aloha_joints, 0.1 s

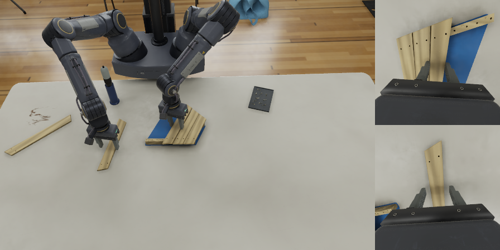R joints 12 60 24 72 -49 61 -140, 587 -184 32, 0 -1 -100, -18 -98 1, 59. L joints 4 55 28 94 -60 58 -146, 496 96 44, 4 8 -100, -40 -91 -9, 38. Torso joints 479. Base. Camera 1290 173 1011, -63 -2 -77, 1 100 -4
[0.073, 0.959, 0.485, 1.647, -1.043, 1.005, -2.556, 0.35, 0.209, 1.048, 0.421, 1.262, -0.849, 1.065, -2.445, 0.54, 0.479, 0.000, 0.000, 0.000]

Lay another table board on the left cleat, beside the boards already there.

[0.073, 0.960, 0.484, 1.646, -1.043, 1.005, -2.556, 0.48, 0.209, 1.048, 0.421, 1.262, -0.849, 1.064, -2.445, 0.54, 0.479, 0.000, 0.000, 0.000]
